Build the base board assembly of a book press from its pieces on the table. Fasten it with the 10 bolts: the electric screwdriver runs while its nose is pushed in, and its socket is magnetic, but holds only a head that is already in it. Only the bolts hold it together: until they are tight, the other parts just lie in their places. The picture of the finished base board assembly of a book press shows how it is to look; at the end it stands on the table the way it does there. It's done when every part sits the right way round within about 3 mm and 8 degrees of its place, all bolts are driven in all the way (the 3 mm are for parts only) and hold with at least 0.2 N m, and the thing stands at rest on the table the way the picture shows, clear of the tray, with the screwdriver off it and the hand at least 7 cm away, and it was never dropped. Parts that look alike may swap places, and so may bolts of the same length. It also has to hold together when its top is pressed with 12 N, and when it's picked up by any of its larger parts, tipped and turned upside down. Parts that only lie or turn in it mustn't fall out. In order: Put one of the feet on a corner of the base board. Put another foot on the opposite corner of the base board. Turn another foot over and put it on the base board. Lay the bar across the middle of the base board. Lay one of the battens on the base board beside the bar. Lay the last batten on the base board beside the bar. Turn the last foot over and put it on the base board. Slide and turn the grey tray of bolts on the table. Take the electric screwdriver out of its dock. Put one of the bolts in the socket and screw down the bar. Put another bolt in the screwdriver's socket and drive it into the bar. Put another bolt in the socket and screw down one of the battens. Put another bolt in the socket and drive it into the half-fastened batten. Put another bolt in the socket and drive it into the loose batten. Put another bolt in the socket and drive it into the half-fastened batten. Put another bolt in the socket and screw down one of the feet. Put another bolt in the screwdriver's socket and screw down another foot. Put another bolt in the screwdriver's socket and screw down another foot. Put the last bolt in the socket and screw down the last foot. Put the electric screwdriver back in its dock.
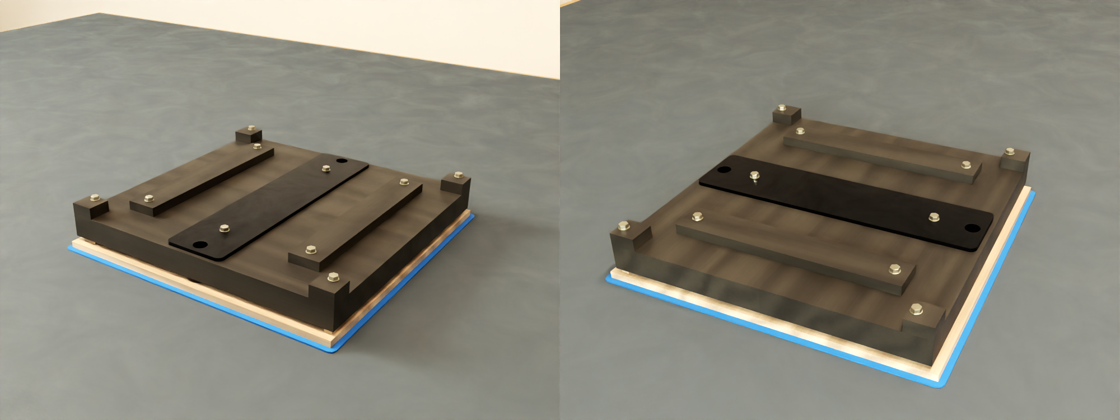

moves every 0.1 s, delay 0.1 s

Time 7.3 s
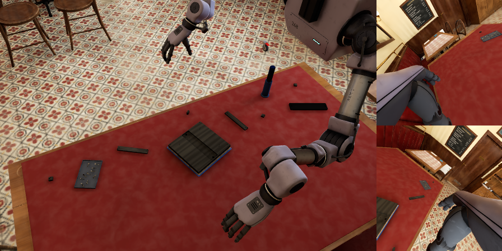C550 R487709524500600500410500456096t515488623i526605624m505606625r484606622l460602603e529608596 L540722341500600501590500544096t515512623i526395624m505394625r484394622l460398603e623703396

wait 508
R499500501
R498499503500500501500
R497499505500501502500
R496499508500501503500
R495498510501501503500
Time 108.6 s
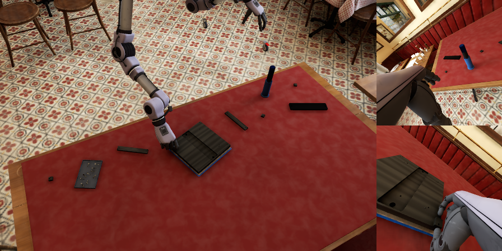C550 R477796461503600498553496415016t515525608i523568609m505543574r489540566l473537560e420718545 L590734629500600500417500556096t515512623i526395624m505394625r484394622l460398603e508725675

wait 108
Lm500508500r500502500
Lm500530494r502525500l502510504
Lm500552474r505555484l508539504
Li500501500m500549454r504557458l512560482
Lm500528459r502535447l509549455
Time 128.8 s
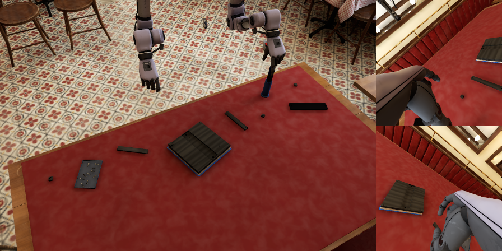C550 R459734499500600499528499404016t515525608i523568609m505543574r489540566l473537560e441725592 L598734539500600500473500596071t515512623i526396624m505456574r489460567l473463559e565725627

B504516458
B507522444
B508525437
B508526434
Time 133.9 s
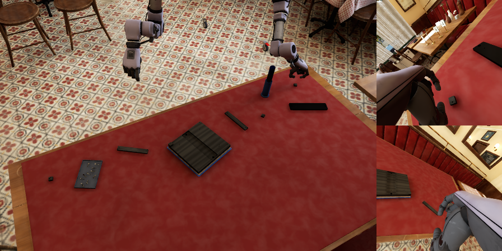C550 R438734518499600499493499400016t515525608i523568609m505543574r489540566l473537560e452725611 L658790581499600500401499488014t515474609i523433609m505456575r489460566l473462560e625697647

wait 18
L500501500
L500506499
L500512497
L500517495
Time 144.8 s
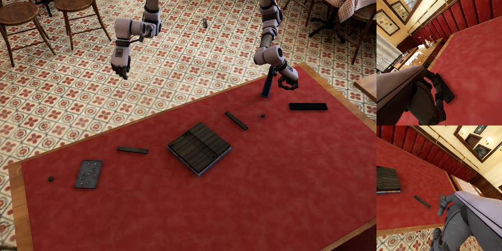C550 R421734521499600499481499402016t515525608i523568609m505543574r489540566l473537560e447725612 L622764526502600500401502516005t515468608i522441609m505455562r488457556l472460551e609713612

B519489456
B511494473
B505498487
B506499485
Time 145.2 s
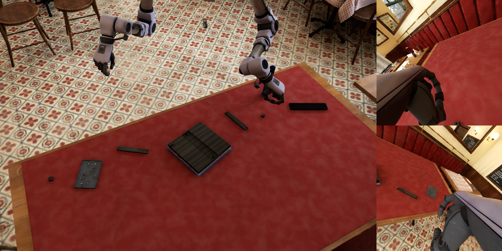C550 R402734527499600499468499405016t515525608i523568609m505543574r489540566l473537560e440725614 L602764505502600500404501529005t515468608i522441609m505455562r488457556l472460551e601713591

B514497470
B523494453
B528493442
B529493439
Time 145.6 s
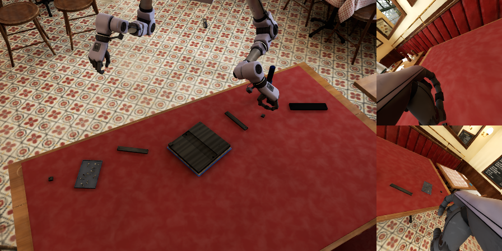C550 R394734531499600500460499408016t515525608i523568609m505543574r489540566l473537560e438725614 L591764492502600500407502537005t515468608i522441609m505455562r488457556l472460551e597712579

B526493444
B520495458
B512497475
hold
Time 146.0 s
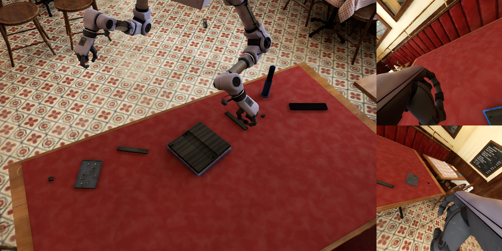C550 R375734541499600500446499416016t515525608i523568609m505543574r489540566l473537560e433725616 L564764470502600500415502552005t515468608i522441609m505455562r488457556l472460551e584713555

hold
hold
hold
hold
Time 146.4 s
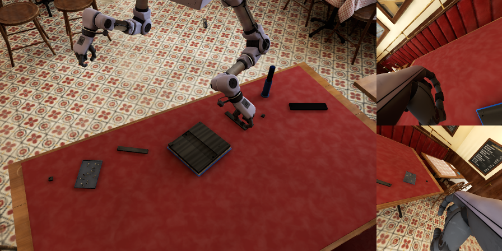C550 R374734543499600500445500417016t515525608i523568609m505543574r489540566l473537560e433725616 L562764469502600500415502553005t515468608i522441609m505455562r488457556l472460551e583713553

hold
hold
hold
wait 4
L498504499
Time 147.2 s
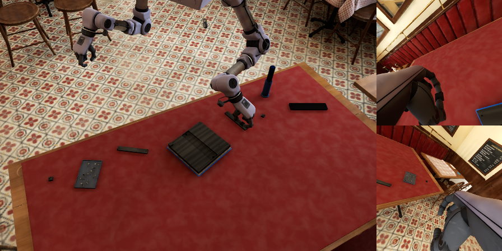C550 R374734542499600500445499417016t515525608i523568609m505543574r489540566l473537560e433725616 L562764469502600500415501553005t515468608i522441609m505455562r488457556l472460551e583712553

L494510497500501500500
L488519495
L483529493500502500500
L480535491499502499500
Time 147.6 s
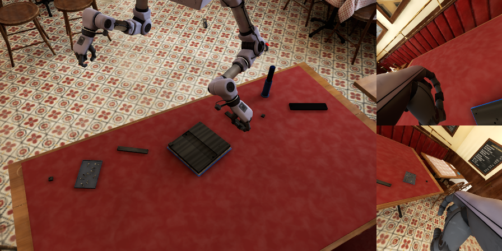C550 R374734542499600500445499417016t515525608i523568609m505543574r489540566l473537560e433725616 L559769468501600500416501554005t515468608i522441609m505455562r488457556l472460551e577716554

L480537491499502499500
L484534493499502500500
L491528496
L497523498
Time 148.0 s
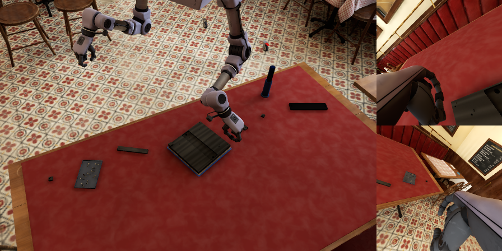C550 R374734542499600500445499417016t515525608i523568609m505543574r489540566l473537560e433725616 L551785464502600499418502557004t515468608i522441609m505455562r488457556l472460551e562722553

L499519499
L500512499
hold
L500501501
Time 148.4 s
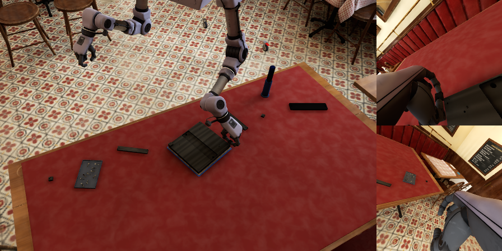C550 R374734542499600500445499417016t515525608i523568609m505543574r489540566l473537560e433725616 L550792464502600499418502557004t515468608i522441609m505455562r488457556l472460551e558723552

hold
hold
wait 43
L498502499
L495505498500500499500
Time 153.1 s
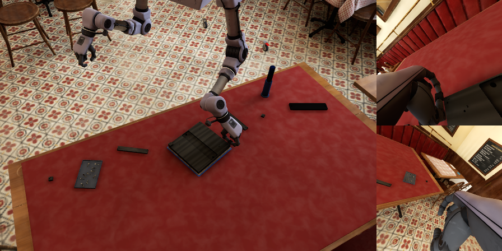C550 R374734542499600500445499417016t515525608i523568609m505543574r489540566l473537560e433725616 L550792464502600499418502557004t515468608i522441609m505455562r488457556l472460551e558723553

L493506498
L493505498501499499500
L497504499
L500503500
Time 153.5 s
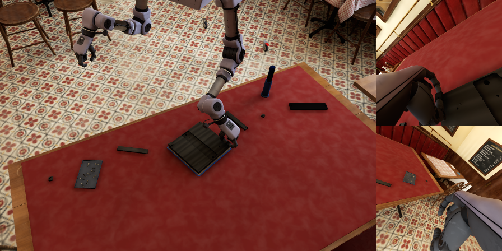C550 R374734542499600500445499417016t515525608i523568609m505543574r489540566l473537560e433725616 L548795463503600500417503556004t515468608i522441609m505455562r488457556l472460551e554724551

L501503500
L501502500
L501502499
L501503500
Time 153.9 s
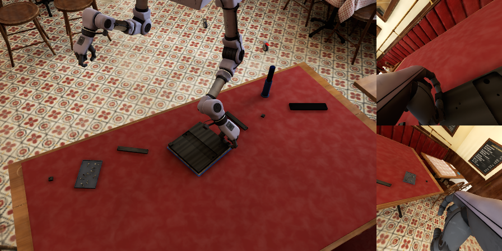C550 R374734542499600500445499417016t515525608i523568609m505543574r489540566l473537560e433725616 L548796463503600500417503556004t515468608i522441609m505455562r488457556l472460551e554724551

hold
hold
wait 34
Lt501494498i499506497
Lt499500500i500501500
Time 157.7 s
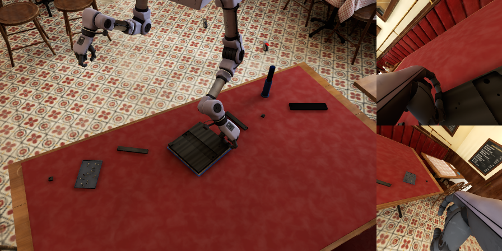C550 R374734542499600500445499417016t515525608i523568609m505543574r489540566l473537560e433725616 L548796463503600500417503556004t514468608i522441609m505455562r488457556l472460551e554724551

Lt500501500i500499500
hold
Lt501501500i500499500
Lt500502500i500499500
Lt500506501i500494500m500500501
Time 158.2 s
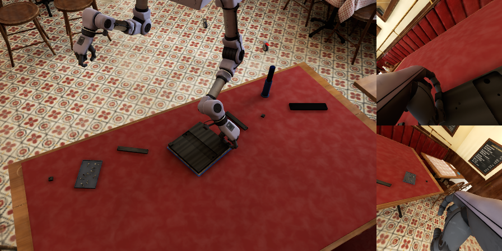C550 R374734542499600500445499417016t515525608i523568609m505543574r489540566l473537560e433725616 L548796463503600500417503556007t514469607i522440610m505455562r488457556l472460551e554724551

Lt501509502i501492500m500501505r500502505l500501504
Lt501509502m500502507r500503506
Lt501507501i500498500m500501507r500502507l500501505
Lt501505501m500500506r500501505l500501504
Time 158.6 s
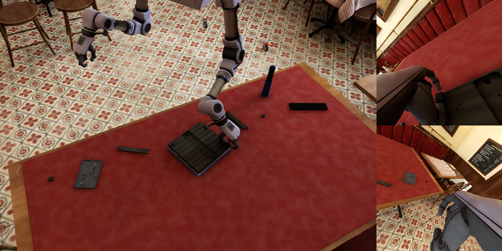C550 R374734542499600500445499417016t515525608i523568609m505543574r489540566l473537560e433725616 L548796463503600500417503556016t515476608i523432610m505457567r489459560l473461554e554724551

Lt501503501m500499504r500500504l500501504
Lm500500503
Lt501501501
Lt500500501m500500501
hold
Lt500500501
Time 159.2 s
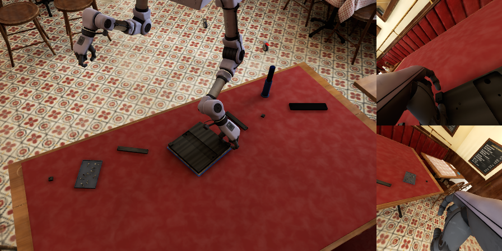C550 R374734542499600500445499417016t515525608i523568609m505543574r489540566l473537560e433725616 L548796463503600500417503556018t516478608i523432610m505457574r489460566l473462559e554724551

hold
Lt500500501
hold
Lt500499501
hold
hold
hold
hold
hold
Lt500499502
hold
hold
Lt500499501
hold
hold
Lt501499501
hold
hold
hold
hold
hold
Lt500499500
hold
hold
hold
hold
hold
hold
Lt500500501
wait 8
Lt500501501
hold
hold
hold
hold
hold
Lt500501502
hold
hold
hold
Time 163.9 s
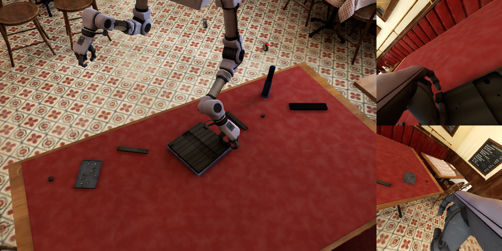C550 R374734542499600500445499417016t515525608i523568609m505543574r489540566l473537560e433725616 L548796463503600500417503556016t515476609i523432610m505457574r489460566l473462559e554724551

Lt500501501
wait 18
Lt500501500
hold
hold
hold
Lt500501501
hold
hold
hold
hold
Lt499501502
hold
hold
hold
Lt500501501
hold
hold
hold
hold
hold
hold
hold
hold
hold
hold
Lt500501501
hold
hold
hold
hold
hold
Lt501501501
hold
hold
hold
Lt500501501
hold
hold
hold
hold
hold
hold
hold
Lt499501501
hold
hold
hold
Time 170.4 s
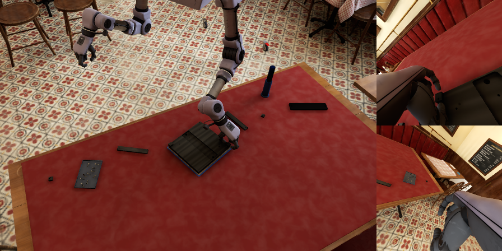C550 R374734542499600500445499417016t515525608i523568609m505543574r489540566l473537560e433725616 L548796463503600500417503556016t515476608i523432610m505457574r489460566l473462559e554724551

hold
hold
hold
hold
Lt500501501
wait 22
L500499501
L500494501
L500486500t500499500
L500478500t501496499i500503499m500500499r500500499
L495476506500504500500t501493498i500506498m500500497r500500497l500500498
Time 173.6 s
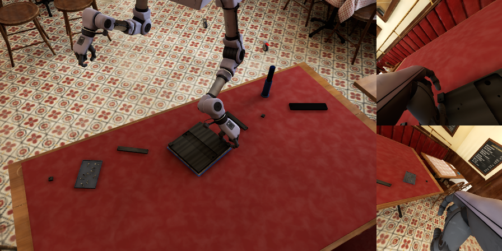C550 R374734542499600500445499417016t515525608i523568609m505543574r489540566l473537560e433725616 L548794463503600500417503556017t515477609i523432610m505457574r489460566l473462559e555724551

L485478517500511501500t501493498i500506498
L477483525501516502500t499501500i500498501m500500501r500500502l500500501
L474490528502518502500r500500503
L477494524501516502500t499504501
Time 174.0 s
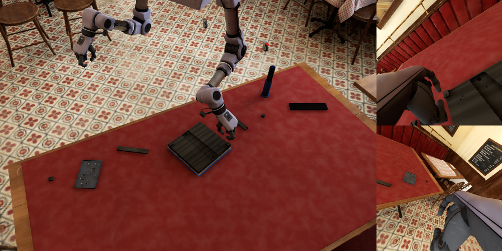C550 R374734542499600500445499417016t515525608i523568609m505543574r489540566l473537560e433725616 L544784468502600499424502565007t516470607i522438608m505457572r489460563l473462557e557723560

L483496517501511502500
L490498510501506501500
L496500504500503501500
L499500501
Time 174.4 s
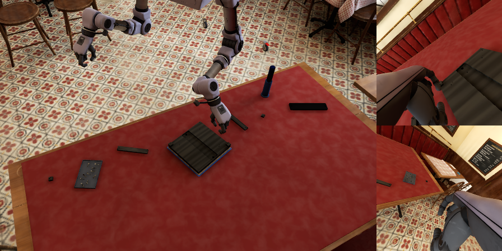C550 R374734543499600500445500417016t515525608i523568609m505543574r489540566l473537560e433725616 L535782477500600501438499578014t515474608i523434610m505457574r489460566l473462559e554723570

hold
hold
hold
B500500501
B499501508
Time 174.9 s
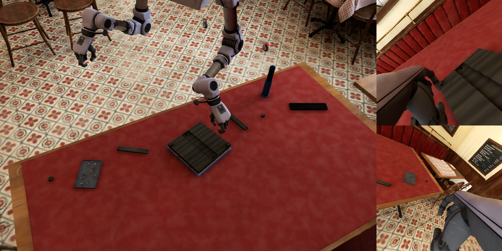C550 R374734542499600500445499417016t515525608i523568609m505543574r489540566l473537560e433725616 L534781478499600501439499579014t515474608i523434610m505457574r489460566l473462559e555722571

B497503520
B494506535
B492508549
B490509559
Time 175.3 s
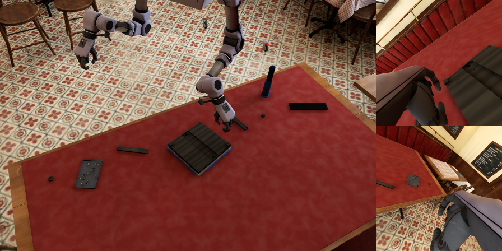C550 R377734538499600500448499415016t515525608i523568609m505543574r489540566l473537560e433725613 L540781480499600501436499577014t515474608i523434610m505457574r489460566l473462559e558722575

B489510567
B488510571
B488510572
B489510570
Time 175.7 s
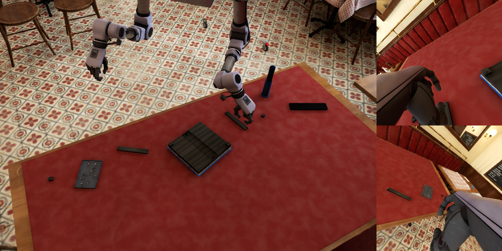C550 R399734516499600500467500405016t515525608i523568609m505543574r489540566l473537560e437725602 L571781494499600501421499562014t515474608i523434610m505457574r489460566l473462559e567722589

B490510566
B491509556
B492507547
B495505534
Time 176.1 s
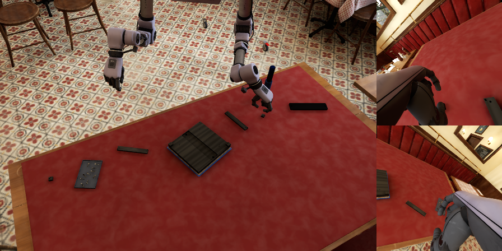C550 R422734500499600500486500401016t515525608i523568609m505543574r489540566l473537560e443725592 L595781512499600500411499545014t515474608i523434610m505457574r489460566l473462559e572722605

B497503519
hold
hold
hold
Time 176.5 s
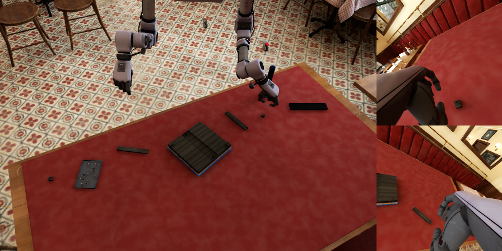C550 R431734496499600500493500400016t515525608i523568609m505543574r489540566l473537560e445725589 L602781519499600500408499539014t515474608i523434610m505457574r489460566l473462559e573722610

hold
hold
hold
hold
hold
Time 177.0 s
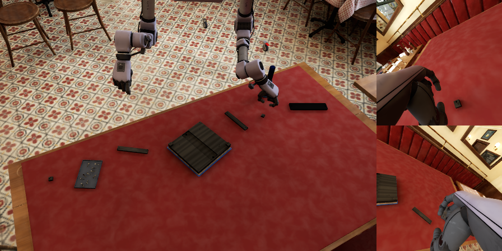C550 R431734496499600500493499400016t515525608i523568609m505543574r489540566l473537560e445725589 L602781519499600501408499539014t515474608i523434610m505457574r489460566l473462559e573722610

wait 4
L500504500
L500508500
L499513500
L499516500
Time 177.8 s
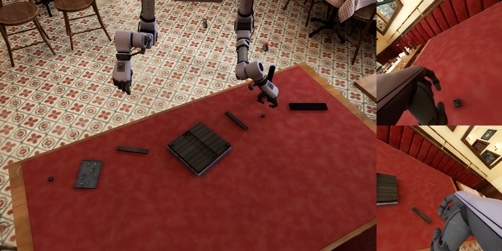C550 R431734496499600500493499400016t515525608i523568609m505543574r489540566l473537560e445725589 L602784519499600500408499539014t515474608i523434610m505457574r489460566l473462559e573723610

L499514500
L500510500
L500506500
hold
